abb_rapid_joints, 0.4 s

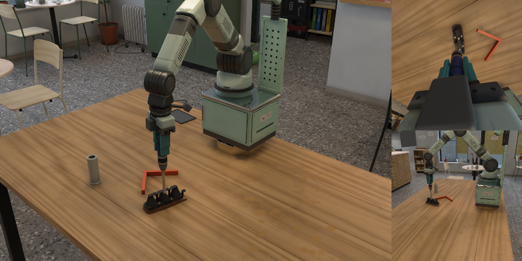R joints -13 38 0 95 -1 45 27, 509 84 224, 2 -1 -100, -24 -97 0, 31. Camera 1294 986 883, -65 -62 -45, -69 73 -1
MoveAbsJ [-13.2,38.2,-0.3,95.4,-0.9,44.8,27.1], vmax, fine, tool0;
g_MoveTo 31.1;

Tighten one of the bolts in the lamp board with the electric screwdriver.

MoveAbsJ [-13.2,38.2,-0.3,95.4,-0.9,45.0,27.2], vmax, fine, tool0;
g_MoveTo 0.0;
